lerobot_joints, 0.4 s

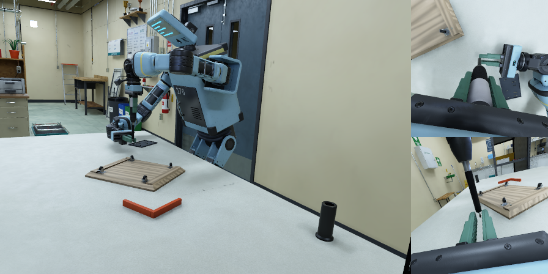R joints 55 12 -54 67 -54 59 -99, 451 90 76, -17 98 -4, 99 17 0, 12. L joints 120 29 -97 107 96 -85 77, 450 99 230, 0 1 -100, 0 -100 -1, 31. Torso joints 447. Base. Camera 966 1506 419, -55 -81 -20, -83 55 6
{"right_j1.pos": 55.1, "right_j2.pos": 11.9, "right_j3.pos": -53.7, "right_j4.pos": 66.7, "right_j5.pos": -54.2, "right_j6.pos": 59.2, "right_j7.pos": -98.8, "right_grip.pos": 10, "left_j1.pos": 119.5, "left_j2.pos": 29.4, "left_j3.pos": -96.7, "left_j4.pos": 107.2, "left_j5.pos": 95.5, "left_j6.pos": -85.3, "left_j7.pos": 77.1, "left_grip.pos": 28, "t1.pos": 447.1, "forward.pos": 0.0, "left.pos": 0.0, "turn_left.pos": 0.0}

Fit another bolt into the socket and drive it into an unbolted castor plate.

{"right_j1.pos": 55.1, "right_j2.pos": 11.9, "right_j3.pos": -53.6, "right_j4.pos": 66.7, "right_j5.pos": -54.0, "right_j6.pos": 59.2, "right_j7.pos": -98.9, "right_grip.pos": 11, "left_j1.pos": 120.0, "left_j2.pos": 29.6, "left_j3.pos": -96.0, "left_j4.pos": 107.0, "left_j5.pos": 96.6, "left_j6.pos": -85.9, "left_j7.pos": 76.8, "left_grip.pos": 0, "t1.pos": 447.2, "forward.pos": -0.1, "left.pos": 0.0, "turn_left.pos": 0.0}
